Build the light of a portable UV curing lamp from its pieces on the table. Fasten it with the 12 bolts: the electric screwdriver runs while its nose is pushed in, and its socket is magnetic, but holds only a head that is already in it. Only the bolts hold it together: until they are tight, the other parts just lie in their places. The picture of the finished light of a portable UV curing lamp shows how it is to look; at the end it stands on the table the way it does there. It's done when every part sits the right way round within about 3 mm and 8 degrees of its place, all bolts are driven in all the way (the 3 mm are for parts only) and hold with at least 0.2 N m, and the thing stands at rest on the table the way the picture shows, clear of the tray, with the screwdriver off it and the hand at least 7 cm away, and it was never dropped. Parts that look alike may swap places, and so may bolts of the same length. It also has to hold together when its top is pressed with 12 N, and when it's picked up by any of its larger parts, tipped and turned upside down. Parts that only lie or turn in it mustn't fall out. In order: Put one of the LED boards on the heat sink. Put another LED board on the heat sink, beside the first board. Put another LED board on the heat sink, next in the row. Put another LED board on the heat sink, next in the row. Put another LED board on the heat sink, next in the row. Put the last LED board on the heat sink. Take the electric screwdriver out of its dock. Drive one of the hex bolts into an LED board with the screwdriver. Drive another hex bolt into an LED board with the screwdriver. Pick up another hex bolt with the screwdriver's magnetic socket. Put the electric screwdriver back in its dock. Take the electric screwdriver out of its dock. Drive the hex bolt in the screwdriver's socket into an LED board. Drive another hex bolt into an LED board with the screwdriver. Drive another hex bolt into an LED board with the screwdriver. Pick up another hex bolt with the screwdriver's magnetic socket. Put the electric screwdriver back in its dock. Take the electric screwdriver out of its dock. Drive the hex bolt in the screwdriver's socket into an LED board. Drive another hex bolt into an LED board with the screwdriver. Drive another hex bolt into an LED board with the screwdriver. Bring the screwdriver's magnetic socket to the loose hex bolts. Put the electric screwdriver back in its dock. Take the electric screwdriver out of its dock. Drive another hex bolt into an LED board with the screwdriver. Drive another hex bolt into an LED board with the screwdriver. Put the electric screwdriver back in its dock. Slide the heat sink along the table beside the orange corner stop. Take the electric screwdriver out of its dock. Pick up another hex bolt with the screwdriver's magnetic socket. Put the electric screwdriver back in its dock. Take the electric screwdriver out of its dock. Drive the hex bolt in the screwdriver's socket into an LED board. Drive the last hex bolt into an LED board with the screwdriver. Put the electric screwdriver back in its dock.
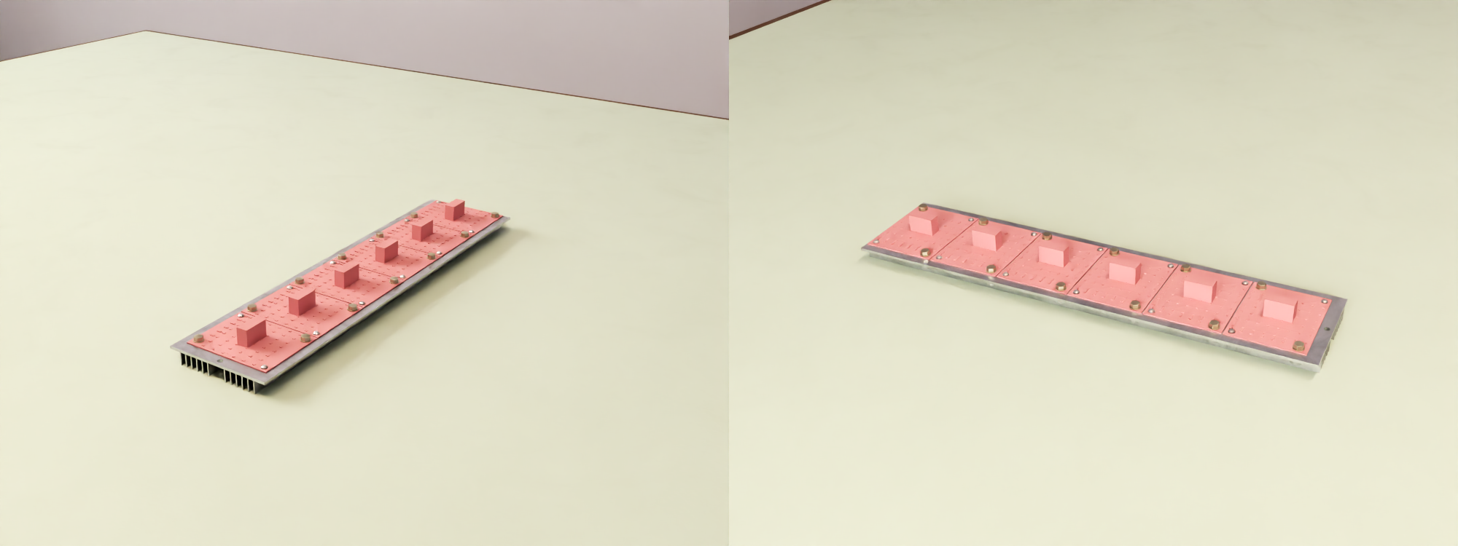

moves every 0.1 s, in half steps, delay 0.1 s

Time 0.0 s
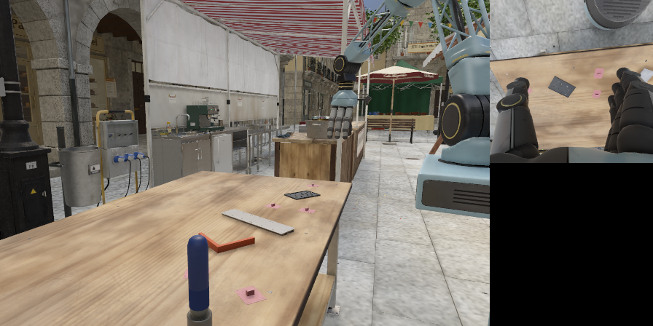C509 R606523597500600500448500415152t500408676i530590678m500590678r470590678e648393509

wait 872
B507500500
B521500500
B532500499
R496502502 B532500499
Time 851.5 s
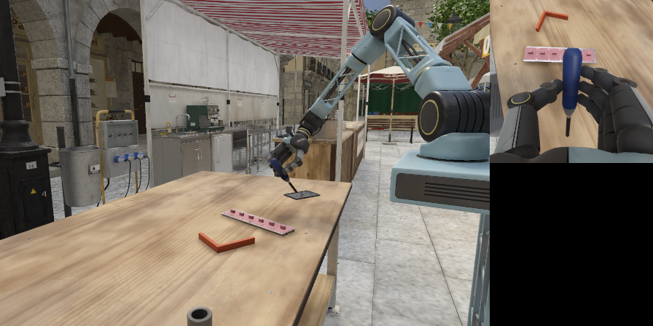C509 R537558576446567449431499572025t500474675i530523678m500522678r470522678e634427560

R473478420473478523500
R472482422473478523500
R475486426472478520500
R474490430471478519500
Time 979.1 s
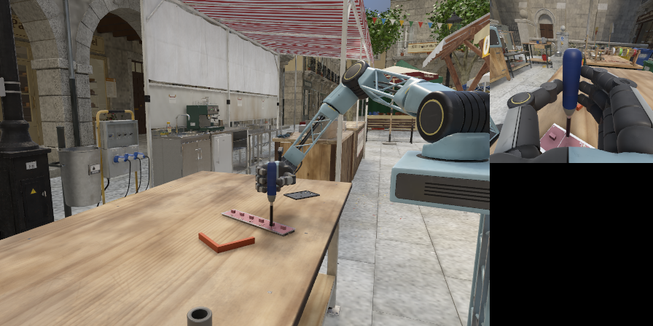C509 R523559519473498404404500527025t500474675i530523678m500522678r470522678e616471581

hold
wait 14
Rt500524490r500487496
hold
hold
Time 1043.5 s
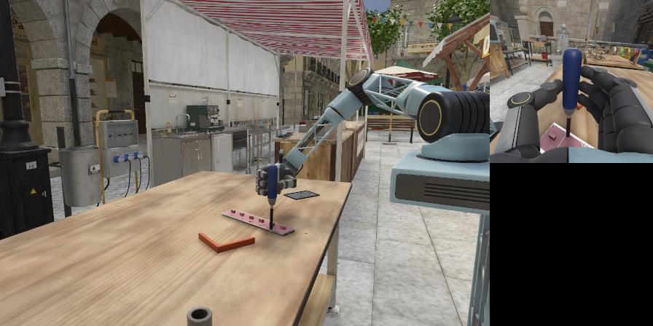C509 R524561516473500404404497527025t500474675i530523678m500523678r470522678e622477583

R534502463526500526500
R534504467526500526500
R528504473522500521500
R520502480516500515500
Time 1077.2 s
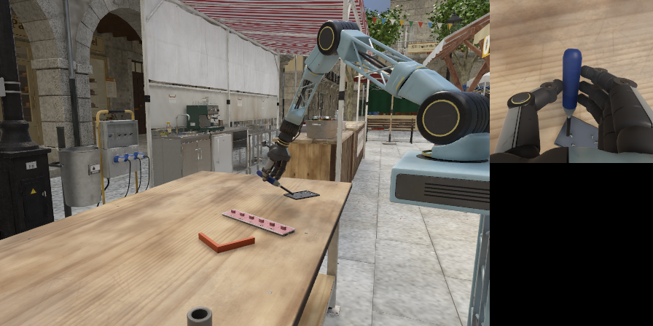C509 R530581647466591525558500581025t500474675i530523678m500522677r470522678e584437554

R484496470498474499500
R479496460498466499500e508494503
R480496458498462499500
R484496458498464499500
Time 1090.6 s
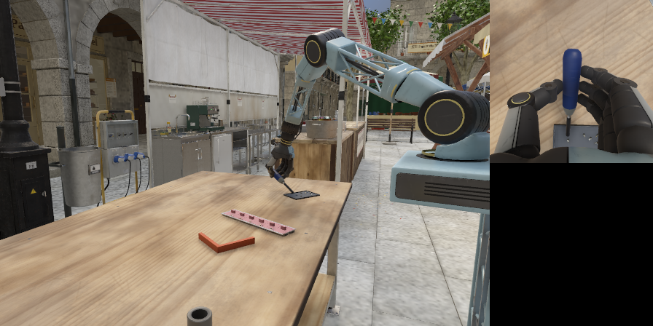C509 R542581665480591536587500550025t500474675i530523678m500523678r470522678e572445552

R525502495498512499500
R523506494498512499500
R514508493
R507508490
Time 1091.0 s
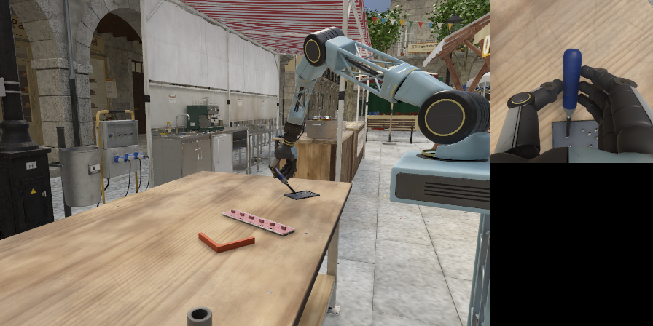C509 R547582664483592537591500542025t500474675i530523678m500523678r470522678e571445551

R504504491
R504500491
R505498489
R506498487
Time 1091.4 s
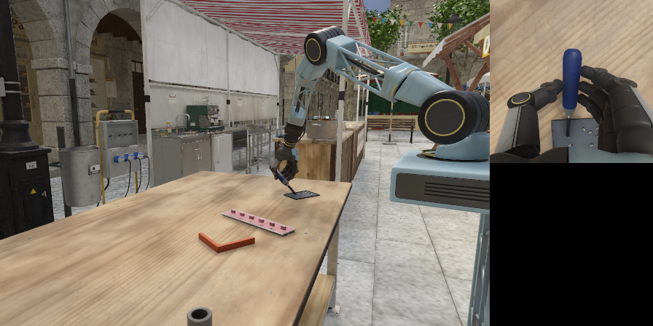C509 R548583662483592537591500542025t500474675i530523678m500523678r470522678e572444551

R506498487
R506496487
R508498484
R509498482
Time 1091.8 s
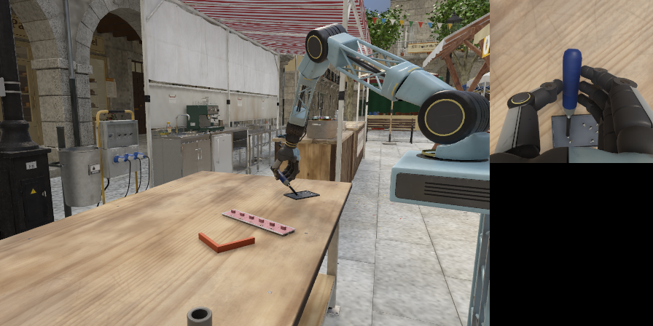C509 R549583660483592537591499542025t500474675i530523678m500523678r470522678e573442550

R508498484
R507498486
R505498484
R505498484
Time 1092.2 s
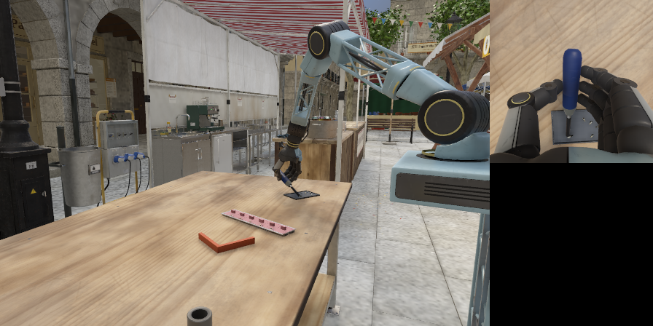C509 R551583656483592537591499542025t500474675i530523678m500523678r470522678e575439550

R506498487
R504500491
R503500492
R502502494
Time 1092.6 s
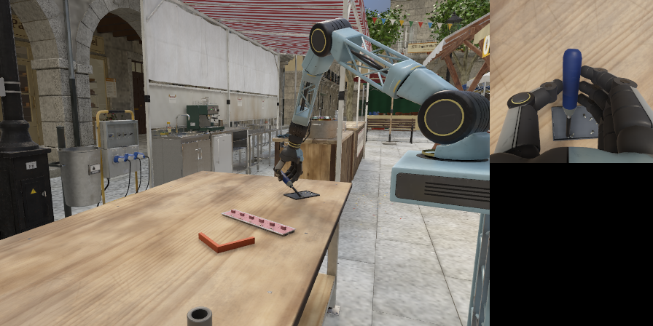C509 R552584654483592537591500542025t500474675i530523678m500523678r470522678e576437549

R503500495
R503502495
R503504492
R501504491
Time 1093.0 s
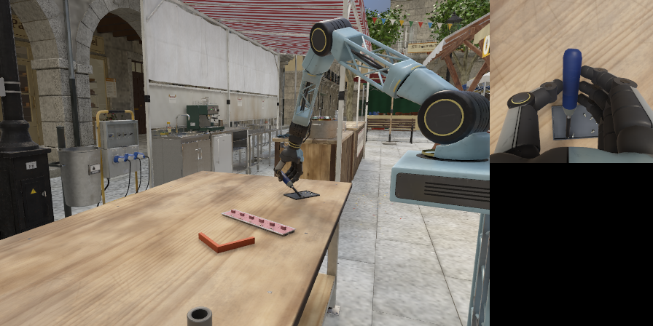C509 R552584653483592537591499542025t500474675i530523678m500523678r470522677e576437549

R503504492
hold
hold
hold
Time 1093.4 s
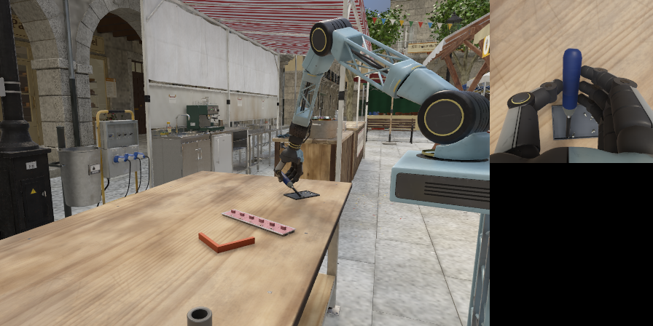C509 R552584653483592537591499542025t500474675i530523678m500523678r470522677e576437549

hold
hold
hold
hold
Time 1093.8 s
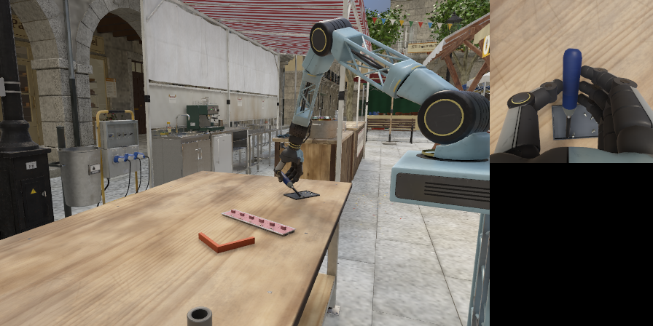C509 R552584653483592537591499542025t500474675i530523678m500523678r470522677e576437549

hold
hold
hold
R502500497
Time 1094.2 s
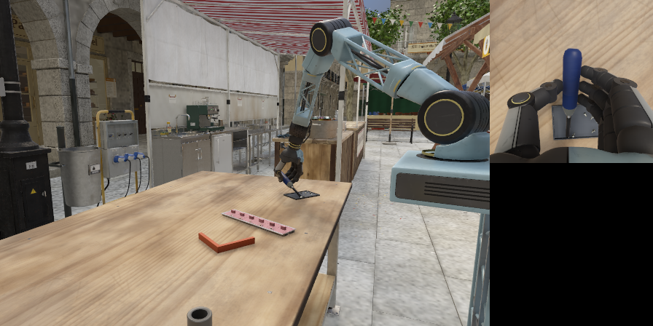C509 R552584653483592537591499542025t500474675i530523678m500523678r470522677e576437549

R501498498
R499496502
R497492508
R493486514
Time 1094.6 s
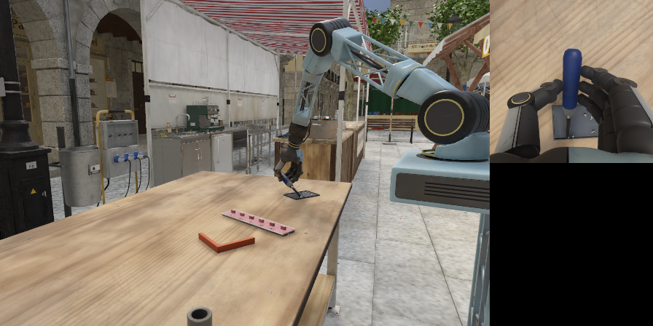C509 R552584653484592536591500542025t500474675i530523678m500523678r470522677e576437549

R490482522
R490484519
R494488513
hold
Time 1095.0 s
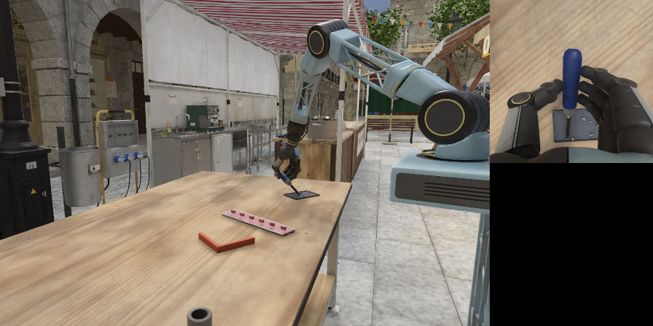C509 R550581657483592536591499542025t500474675i530523678m500523678r470522678e574439549

hold
hold
hold
hold
hold
hold
hold
hold
hold
hold
hold
hold
hold
hold
hold
hold
hold
hold
hold
hold
hold
hold
hold
hold
hold
hold
hold
hold
hold
hold
hold
hold
hold
hold
hold
hold
hold
hold
hold
hold
hold
hold
hold
hold
hold
hold
hold
hold
hold
hold
hold
Ri500486495
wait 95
R502496501r500487496
R504496501500502500500
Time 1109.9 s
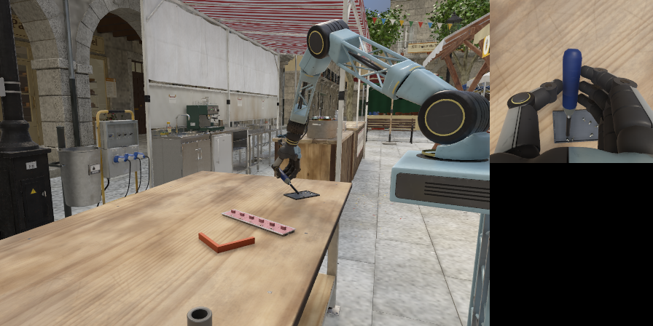C509 R550581658483592537591499542025t500474675i530523678m500522678r470522678e574439549

R515496503500504500500
R527496506500508500500r500486495
R548496515500518500500
R566496524500528500500
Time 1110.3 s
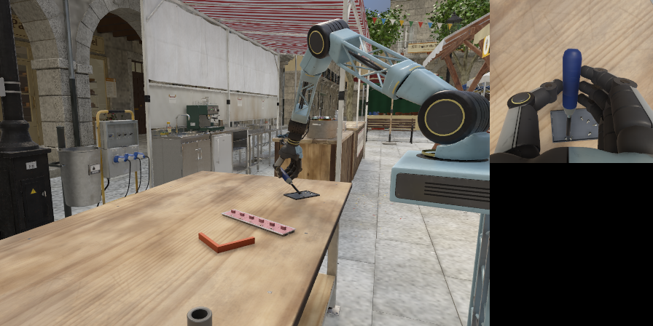C509 R553580659485592537592499539025t500474675i530523678m500523678r470523678e574438549

R580496528500534500500
R589496528500540500500
R592498520501542498500
R587502514501538498500
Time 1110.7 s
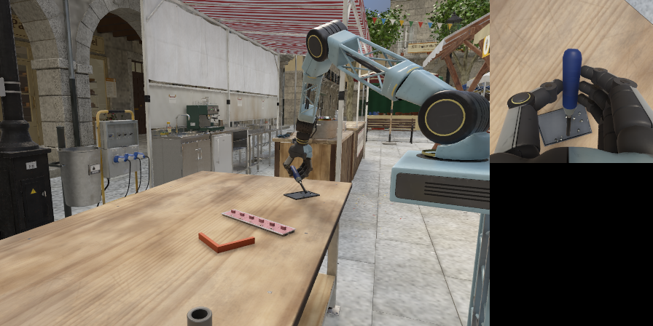C509 R570580664493592540599500516025t500474675i530523678m500523678r470523678e573441549

R572502511501530498500
R554502509501520498500
R530502505501512498500
R515500503
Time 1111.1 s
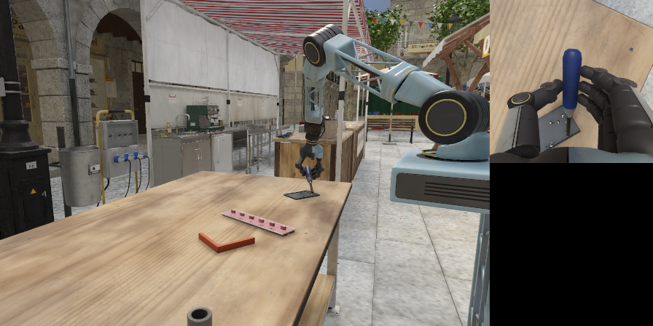C509 R586581667503591541600500493025t500474675i530523678m500523678r470523678e571444550

R506498502
R503498499
hold
hold
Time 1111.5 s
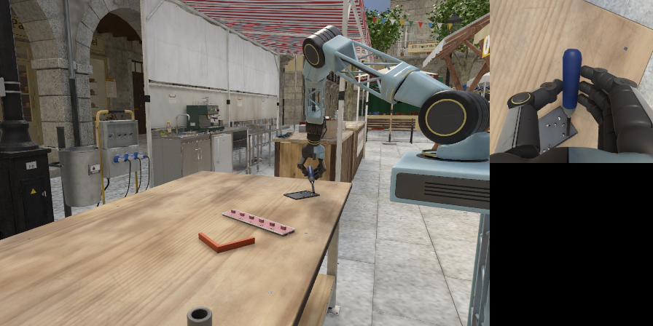C509 R588581668504591541600499491025t500474675i530523678m500523678r470523678e570445551

hold
hold
hold
hold
hold
hold
hold
hold
hold
Ri500487496
hold
hold
hold
hold
hold
hold
hold
hold
hold
hold
hold
hold
hold
hold
hold
hold
hold
hold
hold
hold
hold
hold
hold
hold
hold
hold
hold
Rr500485495
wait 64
R498500496
R496504492497498501500r500485494
R492506487497496501500
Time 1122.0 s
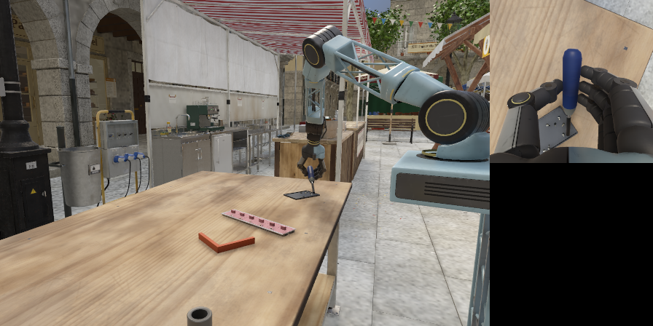C509 R588581667504591541600499491025t500474675i530523678m500523678r470522678e570445551

R490508486499494502500
R487504491499496502500
R488500500
R487498501
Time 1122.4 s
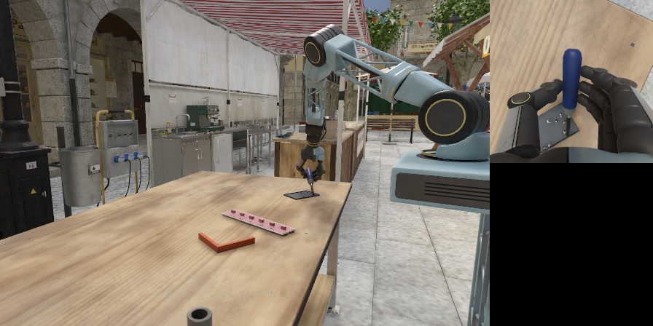C509 R586583665502592540600500494025t500474675i530523678m500523678r470522678e571444551

R492498502
R496494502
R495494504500498500500
R485490509500488500500
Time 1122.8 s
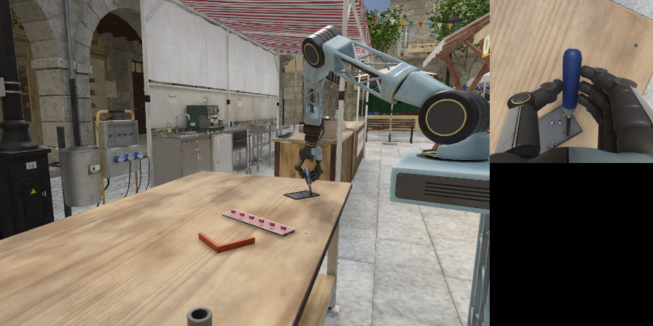C509 R583583666502592540600500494025t500474675i530523678m500522678r470522678e570445550

R467490514500476500500
R441490514500460500500e526492512
R422492506500448500500
R416492500500444500500
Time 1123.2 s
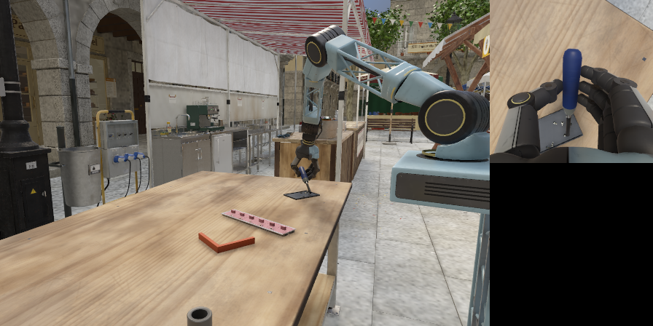C509 R576582668496592540599500512025t500474675i530523678m500523678r470522678e573444552

R426492497499448502500
R448494495499462502500
R470494495499478502500
R486494496501490503500
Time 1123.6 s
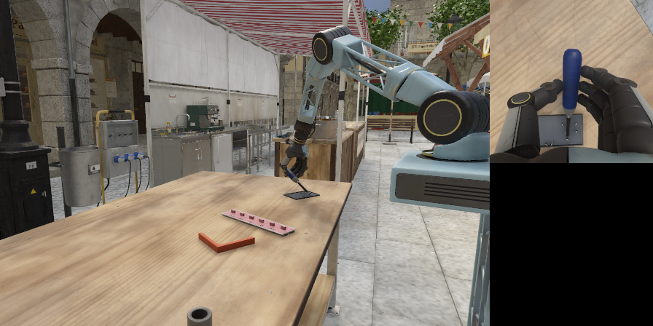C509 R560581668483592535589499546025t500474675i530523678m500522678r470522678e580443555

hold
hold
hold
hold
